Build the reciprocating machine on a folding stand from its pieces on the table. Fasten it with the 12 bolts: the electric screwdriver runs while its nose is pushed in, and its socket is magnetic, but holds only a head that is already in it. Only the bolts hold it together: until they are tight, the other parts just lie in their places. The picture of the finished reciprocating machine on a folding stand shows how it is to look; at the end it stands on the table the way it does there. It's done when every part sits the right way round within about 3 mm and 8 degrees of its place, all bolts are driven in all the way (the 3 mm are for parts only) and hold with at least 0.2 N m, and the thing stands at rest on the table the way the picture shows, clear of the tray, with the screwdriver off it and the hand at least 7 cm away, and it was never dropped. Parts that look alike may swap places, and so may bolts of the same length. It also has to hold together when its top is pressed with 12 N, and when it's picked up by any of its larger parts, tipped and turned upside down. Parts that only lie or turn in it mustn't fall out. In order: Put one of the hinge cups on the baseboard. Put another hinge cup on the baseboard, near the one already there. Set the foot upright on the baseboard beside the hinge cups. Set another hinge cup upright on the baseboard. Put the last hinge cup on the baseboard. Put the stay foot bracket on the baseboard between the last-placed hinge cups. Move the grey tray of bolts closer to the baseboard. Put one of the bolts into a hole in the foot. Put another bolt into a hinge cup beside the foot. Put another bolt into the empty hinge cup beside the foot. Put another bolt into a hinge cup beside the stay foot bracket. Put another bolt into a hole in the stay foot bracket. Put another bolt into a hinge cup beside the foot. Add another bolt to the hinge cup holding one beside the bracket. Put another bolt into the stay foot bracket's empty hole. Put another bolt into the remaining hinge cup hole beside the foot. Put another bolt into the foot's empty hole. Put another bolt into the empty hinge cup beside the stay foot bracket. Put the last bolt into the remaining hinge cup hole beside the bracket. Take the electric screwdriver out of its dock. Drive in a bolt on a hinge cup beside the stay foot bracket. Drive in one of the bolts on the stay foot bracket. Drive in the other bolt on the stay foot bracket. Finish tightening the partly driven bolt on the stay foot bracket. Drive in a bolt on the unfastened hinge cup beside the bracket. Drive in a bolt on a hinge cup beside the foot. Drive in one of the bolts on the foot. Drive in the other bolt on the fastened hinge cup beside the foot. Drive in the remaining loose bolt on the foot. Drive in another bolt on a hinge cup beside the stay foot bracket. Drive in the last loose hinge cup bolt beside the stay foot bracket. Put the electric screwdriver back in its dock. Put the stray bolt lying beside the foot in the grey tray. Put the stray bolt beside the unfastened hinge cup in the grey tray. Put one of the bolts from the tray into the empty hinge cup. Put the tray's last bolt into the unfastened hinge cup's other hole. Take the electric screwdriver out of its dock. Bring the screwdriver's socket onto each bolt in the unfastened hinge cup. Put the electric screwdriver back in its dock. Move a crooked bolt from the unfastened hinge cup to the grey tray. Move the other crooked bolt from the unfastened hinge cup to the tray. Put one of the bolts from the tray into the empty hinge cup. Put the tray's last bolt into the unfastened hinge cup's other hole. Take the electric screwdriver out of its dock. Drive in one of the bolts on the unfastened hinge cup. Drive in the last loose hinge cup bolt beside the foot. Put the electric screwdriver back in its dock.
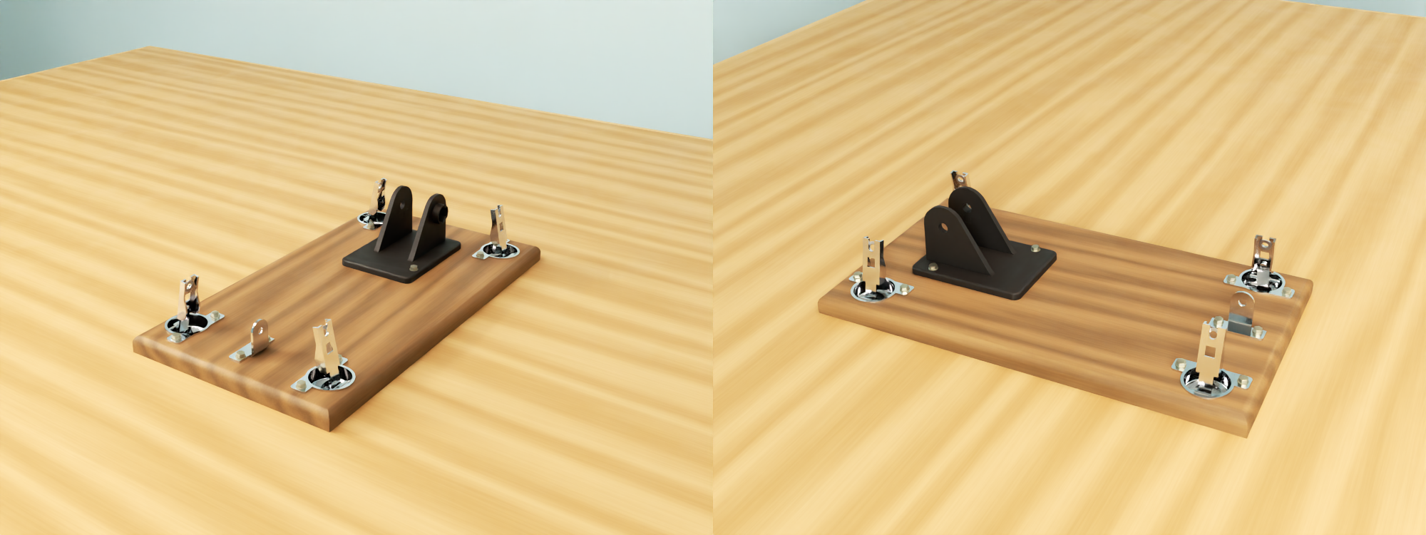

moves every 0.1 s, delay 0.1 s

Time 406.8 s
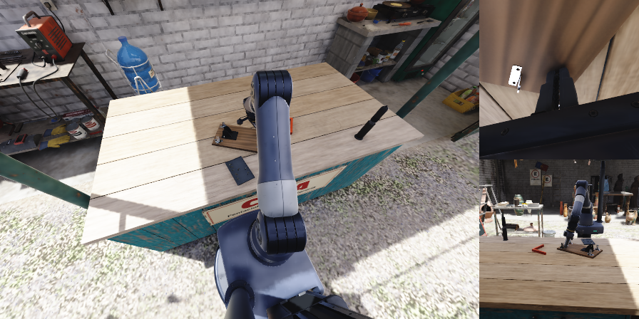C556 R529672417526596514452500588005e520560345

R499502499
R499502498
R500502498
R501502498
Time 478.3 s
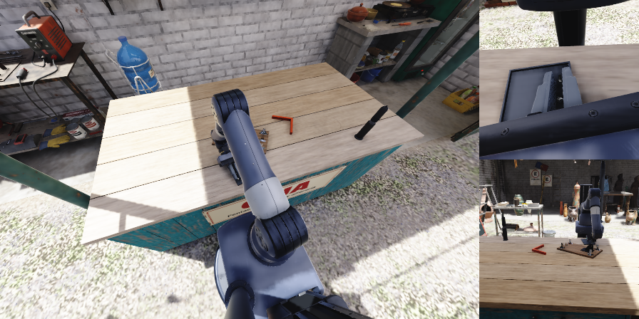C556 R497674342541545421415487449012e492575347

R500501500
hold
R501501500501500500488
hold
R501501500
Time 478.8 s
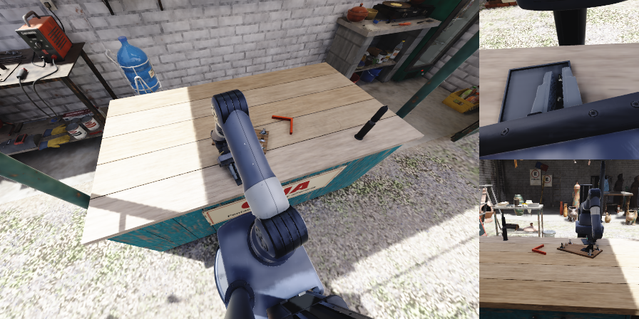C556 R497674342541544420415488449010e492576347

hold
hold
hold
hold
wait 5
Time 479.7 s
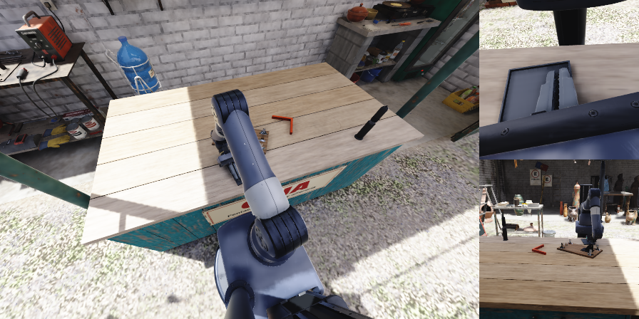C556 R497674342541544421415488449005e492576347

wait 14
R501499500
R502493500
R503485502
R506478508501500501500
R510475516503500502500
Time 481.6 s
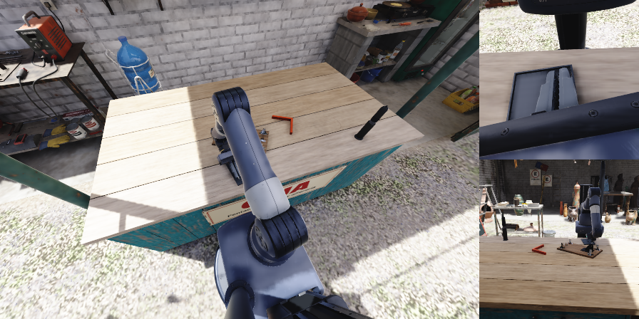C556 R498670343541545421415488449005e493573346

R516474524508501504500
R520476529512501506500
R521480532515501507500
R520485531516502507500
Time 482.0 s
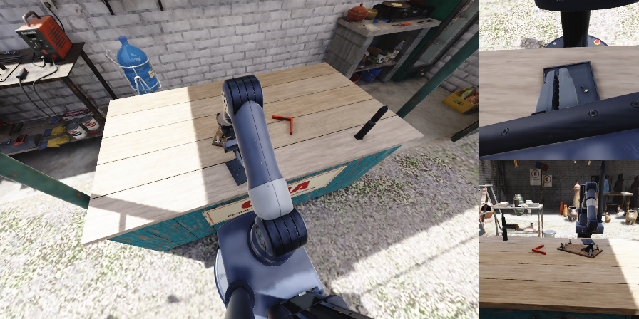C556 R505659354536559428415489448005e501563343

R518488529516502507500
R518490529516501508500
R518492528516501508500
R518494528517501508500
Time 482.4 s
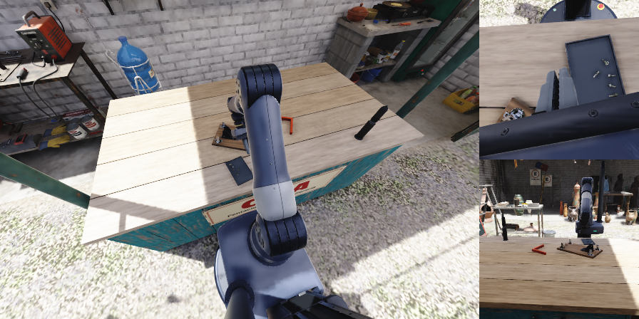C556 R513654367527578443415491448005e511554338

R517495527517501507500
R517496527516502507500
R517498527516502508500
R516499527516501508500
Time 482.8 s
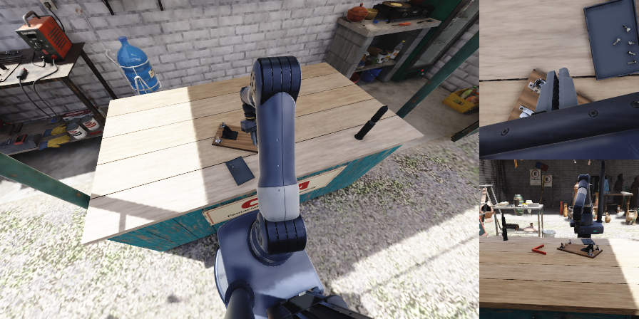C556 R521653379516592464414495449005e518548334

R516499528516501507500
R516500528516502507500
R517501528517502508500
R517503527517502508500
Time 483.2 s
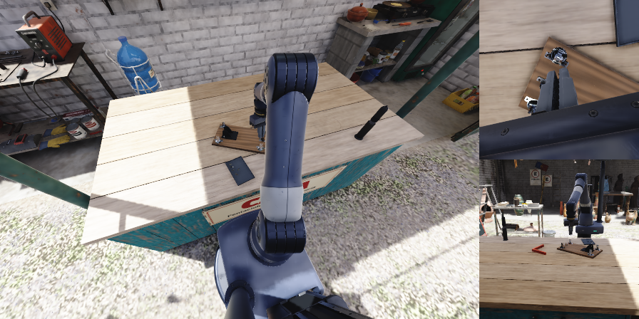C556 R528653392504599487413497450005e525545331

R517505528516501507500
R517507528516501507500
R517510528515502507500
R515513526513502506500
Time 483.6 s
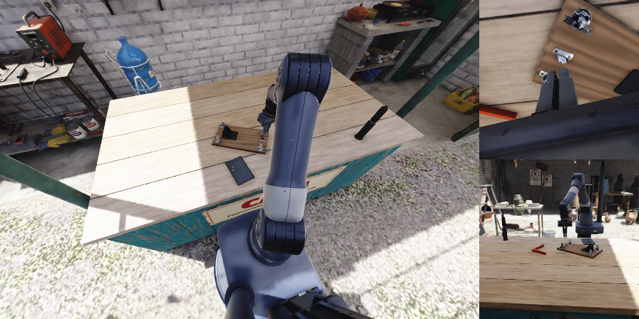C556 R535656404493599511413499451005e532545331

R512517521510501504500
R510518515507500503500
R506516508
R502512503
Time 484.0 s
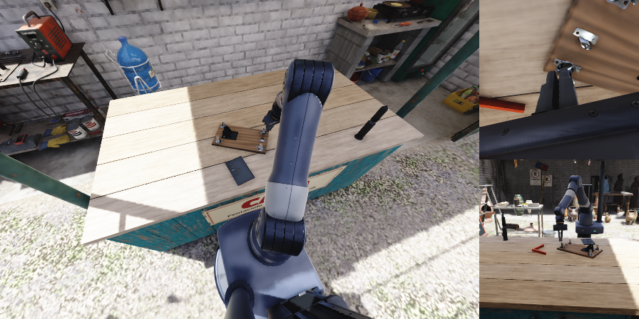C556 R540663413487596524412500452005e537550336

R500506500
R500502499
hold
hold
hold
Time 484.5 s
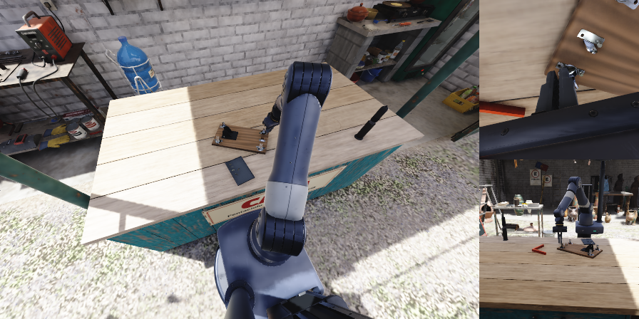C556 R540666414487596524412500452005e538553338

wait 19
R500500499
R500502498
R500504498
R500505499
R500505499
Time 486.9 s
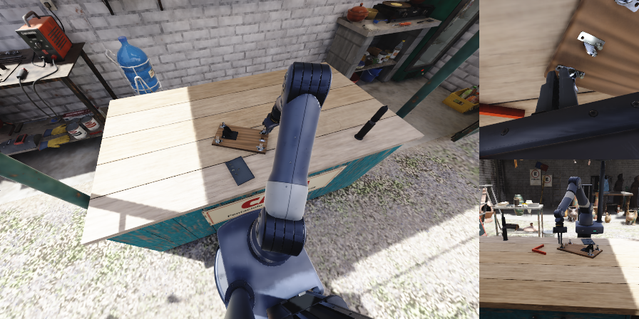C556 R540667413487596524412500452005e538553338

R500504499
R500503499
R500503499
R500503499
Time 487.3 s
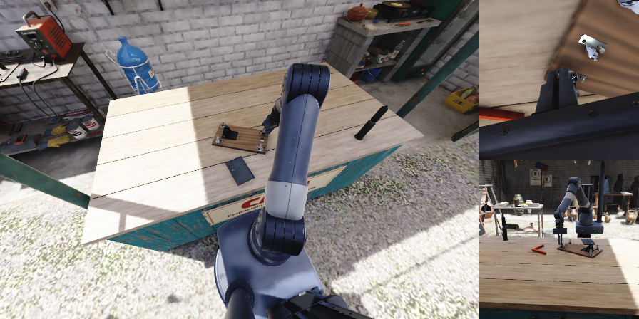C556 R540669413487596524412500452005e538554339

R500502499
R500501499
hold
R500500500
R500501500
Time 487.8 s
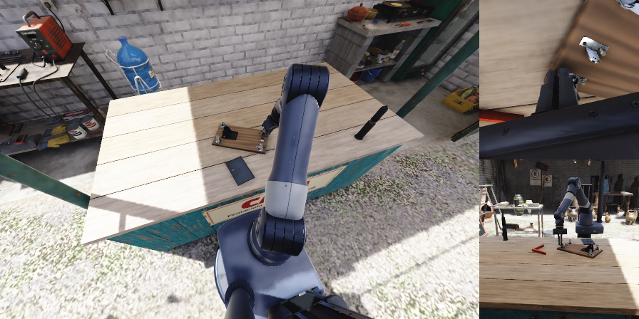C556 R540670413487596524412500452005e538555340

hold
R500500499
R501501499
hold
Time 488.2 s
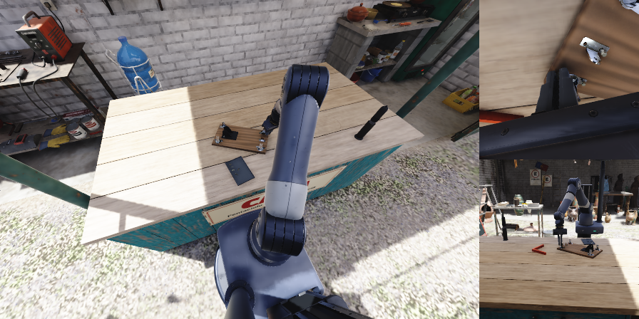C556 R540671413487596524412500452005e538555340

R500501500
R500501499
R500501499
R500501499
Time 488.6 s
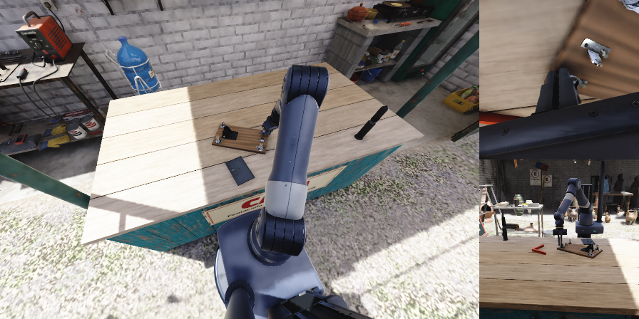C556 R540672413487596524412500452005e538555340

R500501500
R500502499
R500503499
hold
R500499500500500500500
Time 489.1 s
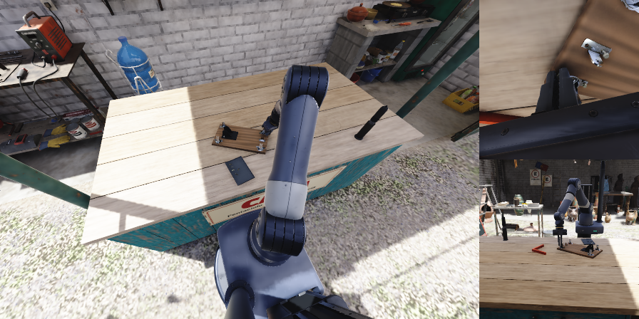C556 R540672414487596524412500452005e538556341

R500499499
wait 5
R500501499
R500502499
R500502498
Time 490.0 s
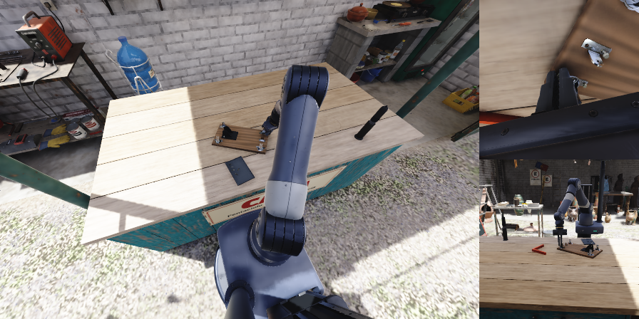C556 R540672413487596525412500452005e538556340

R501503498499500500500
R501503499
R501502500
hold
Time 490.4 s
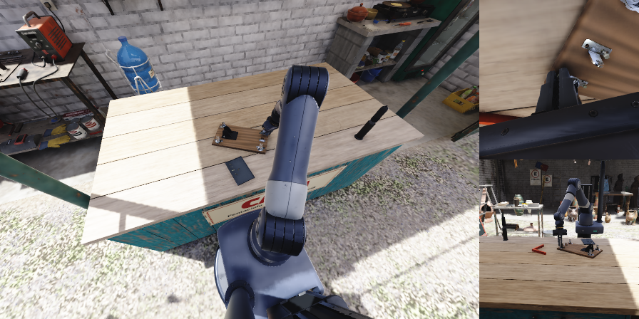C556 R540672414487596524412500452005e538556341

R499502501
hold
R498502500
R498502499
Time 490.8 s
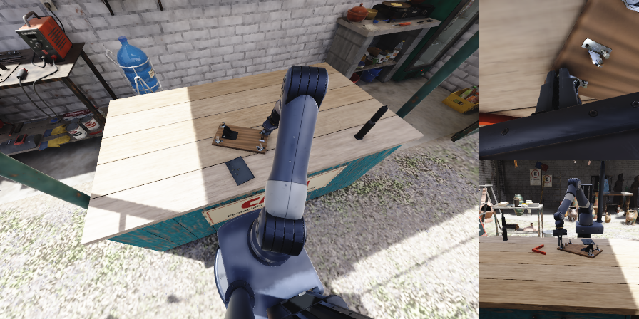C556 R540672414487596524412500452005e538556341

R499502499
hold
hold
hold
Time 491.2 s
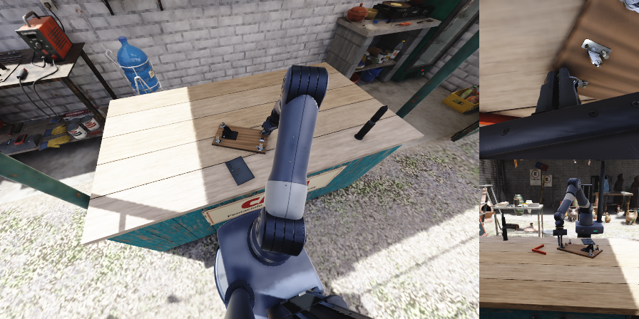C556 R540672414487596524412500452005e538556341

hold
hold
hold
hold
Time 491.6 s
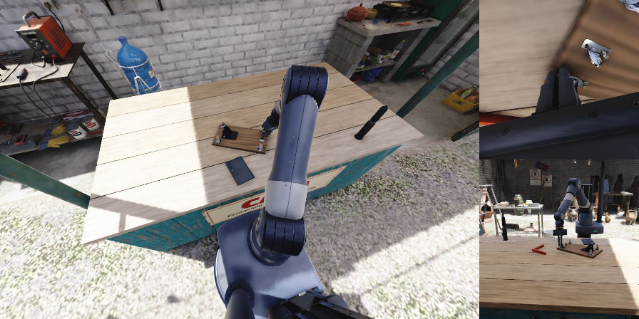C556 R540672414487596524412500452005e538556341

hold
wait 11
R500502499
R500502499500500500514
R500502499500500500508
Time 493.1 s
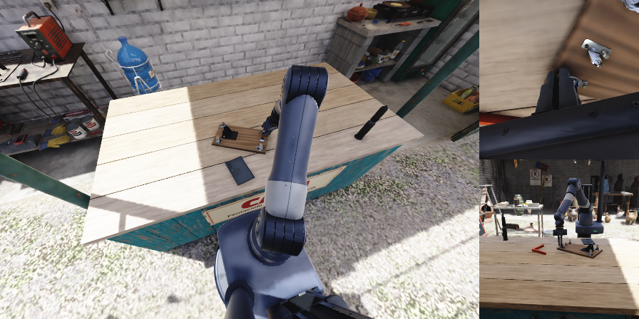C556 R540672414487596524412500452005e538556341

hold
hold
hold
R500498499
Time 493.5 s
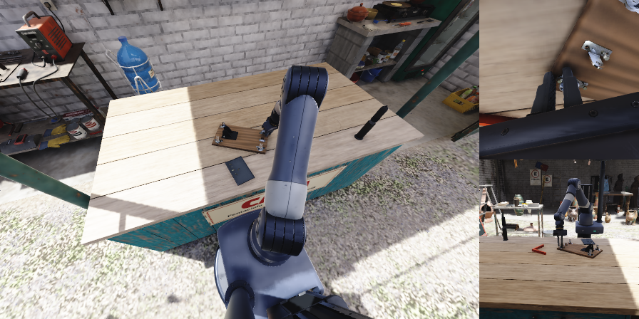C556 R540673413487596524412500452013e538556341

R500496499
R500494500
R500492500
R500489499
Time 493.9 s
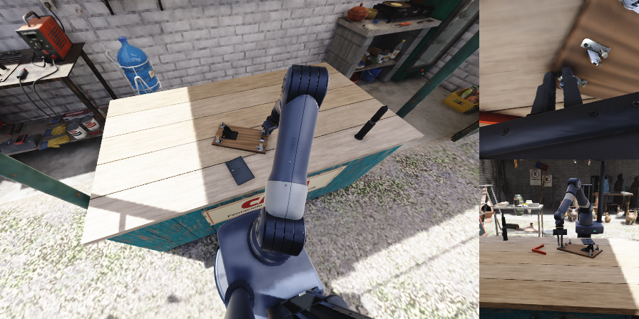C556 R540671413487596524412500452013e538555340

R500487499
R501485499
R500483499
R494481493499500499500
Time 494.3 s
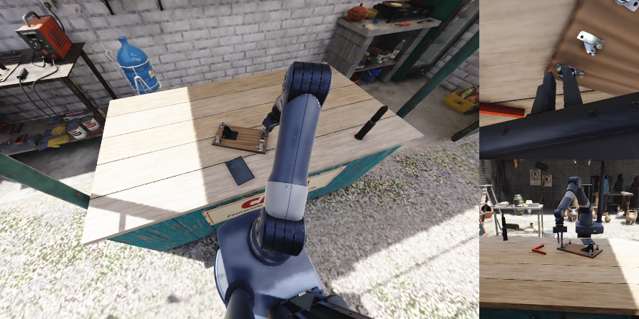C556 R540666413487596524412500452013e538553338

R486481484497499498500
R480485477493496494500
R477490473489494491500
R475494473488493489500
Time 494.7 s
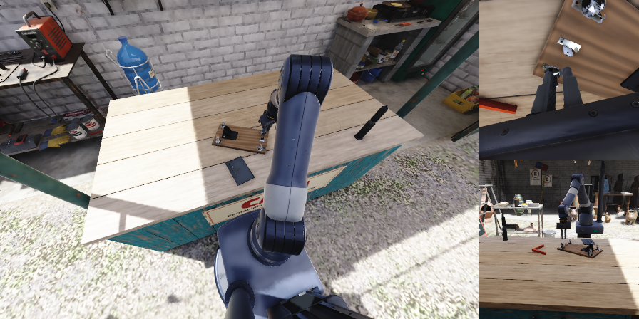C556 R534659406493598516414502449013e533547333

R477497474487492488523
R478499475487492488500
R478500476487493489500
R479500476487493489500
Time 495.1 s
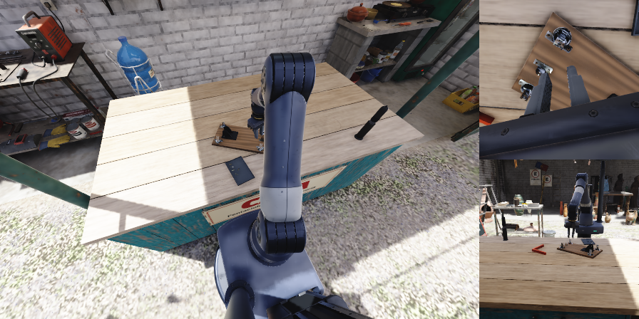C556 R524657395510599497421506439029e524545331

R480501477487493489500
R480502477487493489500
R480502477487492488500
R481501477487492488500
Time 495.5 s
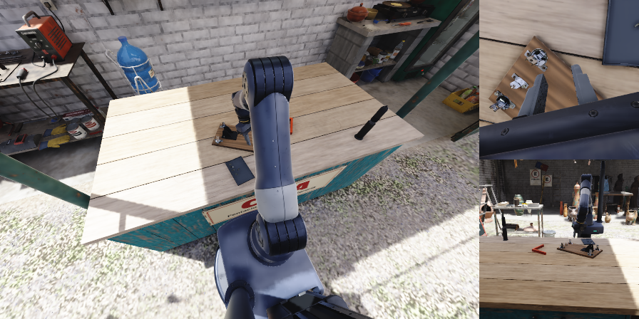C556 R515658385527594480429506429036e514548333

R481501476487493489500
R482502476487493489500
R482503477487493489500
R481504475487493488500
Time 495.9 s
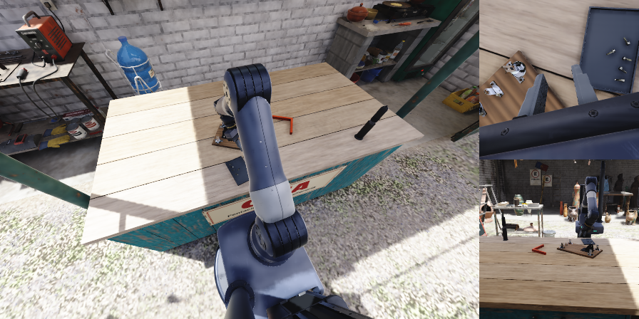C556 R506659375546582467439503421036e503553335

R481504476487493488500
R481504476487493489500
R482505475487493489500
R484506475488493489500
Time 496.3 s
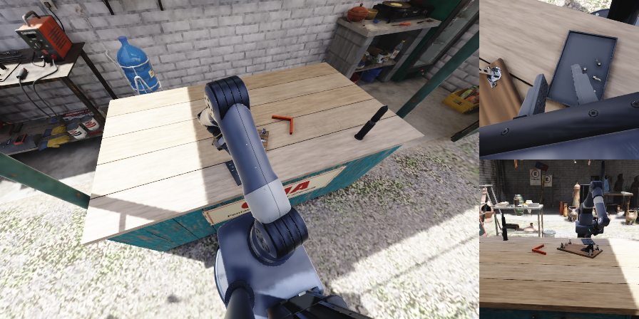C556 R498661365563565458448496415036e492561337

R485507476489493490500
R487507478490494492500
R490507480492496493500
R495507484495498496500
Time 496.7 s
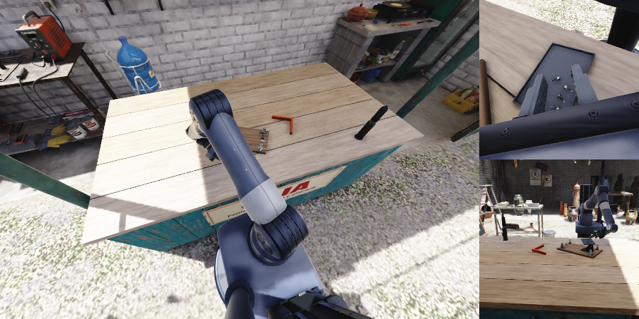C556 R491664355576549456455489411036e480570337

R499508488
R501505493
R501501498500500500500
hold
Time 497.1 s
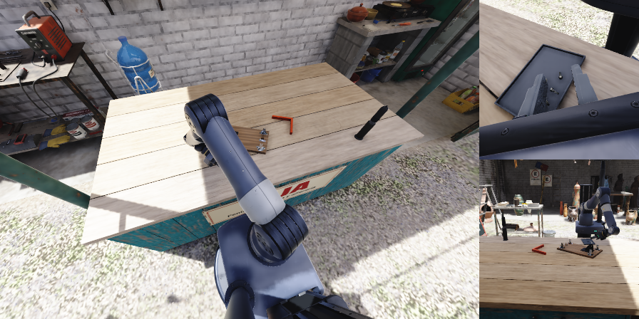C556 R490666351577545456456488411036e477573336

hold
hold
hold
hold
hold
hold
hold
R501500499
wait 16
R504501498500500500476
R508504496
R510506495
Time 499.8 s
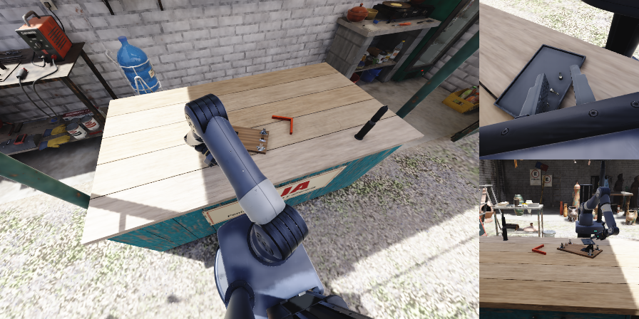C556 R491667351577545456456488411028e477573336

R509507495
R508507495
R506507496
R504507498
